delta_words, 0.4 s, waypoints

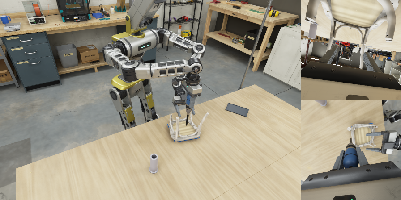R 210 607 789, 3 100 0, -29 1 96, 35. L 232 774 893, 21 41 -89, 97 0 23, 80. Base. Camera 907, 1 60 80, 100 -2 0

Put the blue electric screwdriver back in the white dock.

R left 60 up 5 near 65 cw 7 tipleft 1 close 10 L right 37 up 57 away 46 B500500500
